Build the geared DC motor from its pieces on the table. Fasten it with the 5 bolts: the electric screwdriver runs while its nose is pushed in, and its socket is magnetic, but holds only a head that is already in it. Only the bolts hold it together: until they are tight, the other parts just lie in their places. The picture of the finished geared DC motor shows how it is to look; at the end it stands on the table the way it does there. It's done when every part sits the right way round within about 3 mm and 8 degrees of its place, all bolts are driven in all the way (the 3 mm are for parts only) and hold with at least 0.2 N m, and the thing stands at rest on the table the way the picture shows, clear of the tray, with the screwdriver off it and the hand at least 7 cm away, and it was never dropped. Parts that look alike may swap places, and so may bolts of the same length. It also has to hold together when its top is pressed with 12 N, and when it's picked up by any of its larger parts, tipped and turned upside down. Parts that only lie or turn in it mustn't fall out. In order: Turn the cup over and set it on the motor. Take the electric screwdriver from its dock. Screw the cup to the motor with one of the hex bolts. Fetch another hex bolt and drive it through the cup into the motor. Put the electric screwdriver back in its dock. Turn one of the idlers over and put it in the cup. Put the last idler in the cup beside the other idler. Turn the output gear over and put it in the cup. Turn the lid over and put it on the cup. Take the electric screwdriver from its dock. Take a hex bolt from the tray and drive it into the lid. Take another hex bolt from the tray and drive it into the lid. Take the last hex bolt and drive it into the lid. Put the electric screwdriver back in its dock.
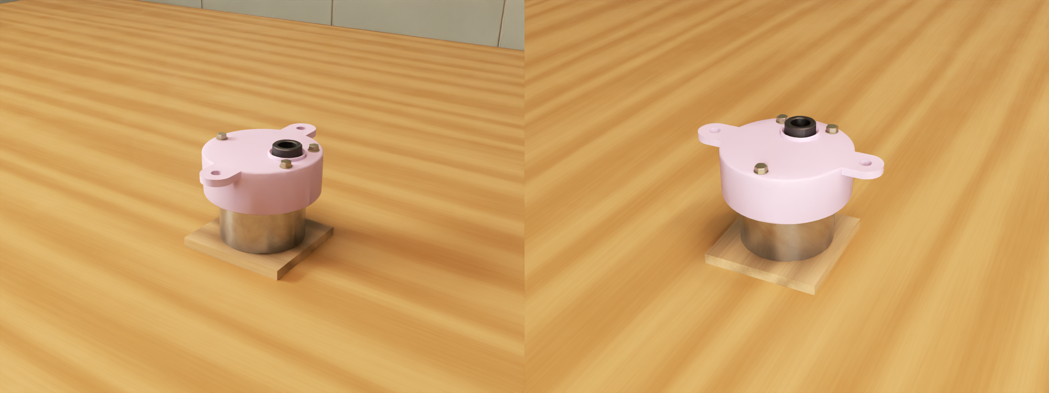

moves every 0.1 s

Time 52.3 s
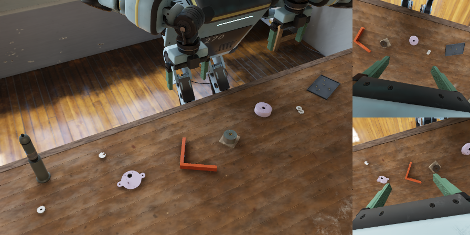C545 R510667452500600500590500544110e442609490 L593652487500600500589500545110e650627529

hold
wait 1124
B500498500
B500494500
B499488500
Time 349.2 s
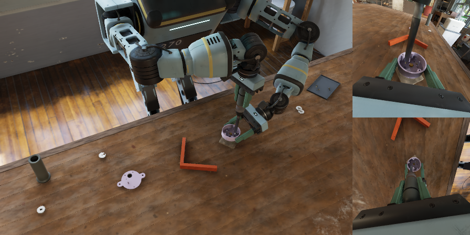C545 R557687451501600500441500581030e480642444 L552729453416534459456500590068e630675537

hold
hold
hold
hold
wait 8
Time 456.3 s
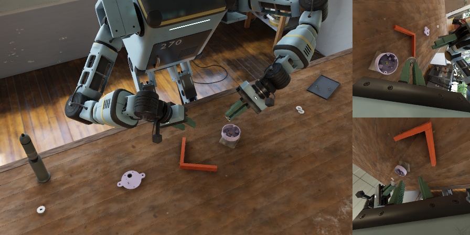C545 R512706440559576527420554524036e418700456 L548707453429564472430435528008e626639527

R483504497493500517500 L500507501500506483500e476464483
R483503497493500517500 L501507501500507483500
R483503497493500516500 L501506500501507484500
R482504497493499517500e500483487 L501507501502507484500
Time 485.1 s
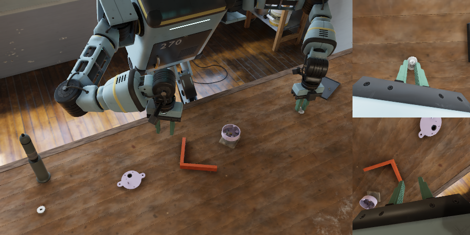C545 R492709437500600500401500515036e419676444 L633737495500600500598500520018e642649565

L500499501500500500482
hold
L500500500
hold
hold
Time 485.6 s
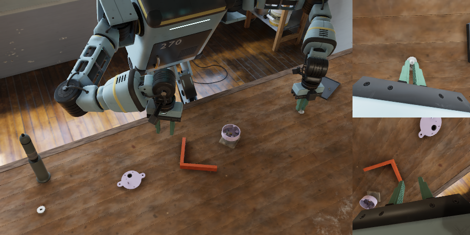C545 R492709437500600500401500515036e419676444 L633737496500600500598500520010e642649565

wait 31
L500499500
L500492500
L498484499500499500500
L492478496500494500500
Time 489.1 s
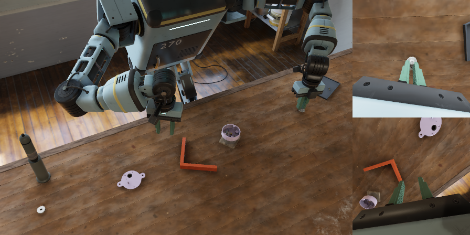C545 R492709437500600500401500515036e419676444 L632734495500600500598500521010e642648566

L485476493500489500500
L480481490500485501500e498489490
L477488489500482501500
L476491488500482500500
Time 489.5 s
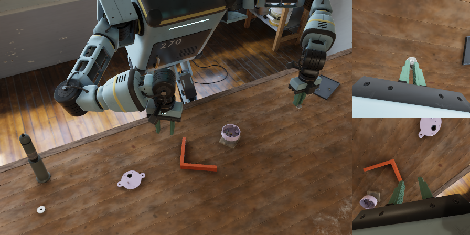C545 R492709436500600500401500515036e419676444 L624726491500600500591500541010e641644562

L476492489500482500500
L476491489500482501500
L476491489500482501500
L476493489500482501500e494492482
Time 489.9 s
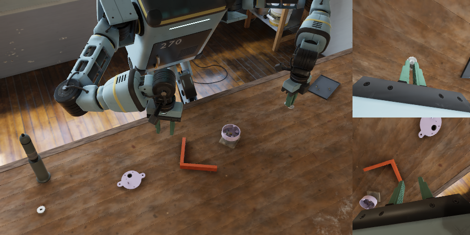C545 R492709437500600500401500515036e419676444 L614722486499600500576501564010e640642555

L476494489500482501500
L476493488500482500500
L476494489501482500500
L476493488500482500500
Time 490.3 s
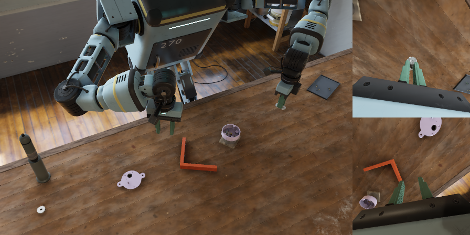C545 R492709437500600500401500515036e418676444 L603719481499600500556500583010e637640547

L477494488500482501500
L477495488500482501500e490493481
L476495489500482500500
L476495488500482500500
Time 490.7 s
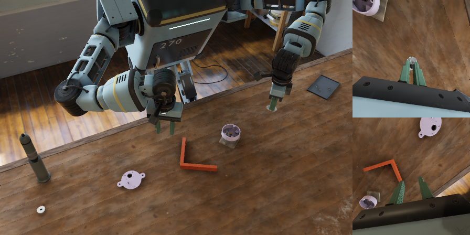C545 R492709437500600500401500515036e418676444 L593717476499600500531501595010e632637538

L476496489500482501500
L476497489500482501500
L476498489500482500500
L477499489500482500500
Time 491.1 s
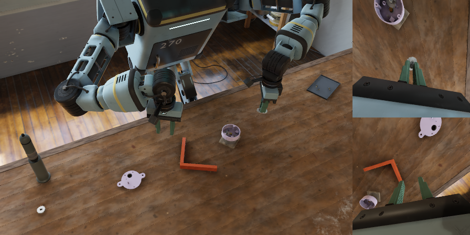C545 R492709437500600500401500515036e419676444 L582715471498600500504500600010e627636530

L477499489500482500500e485495481
Re500502499 L476499489500482501500
L476499489500482501500e483496482
L476501490501482500500
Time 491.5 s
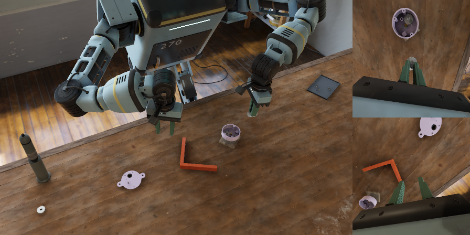C545 R492710437499600501401499515036e419677444 L572716466497600500477500597010e621635522

L476497488500482500500
L477501489500482501500
L477501489500482501500
L476501489501482500500
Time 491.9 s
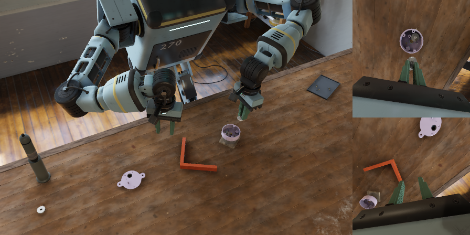C545 R492709437500600500401500515036e419677444 L562715461497600499451499587010e613634514

L476502489501482500500
L477506489500483500500
L480511490500485500500
L487514494500490500500
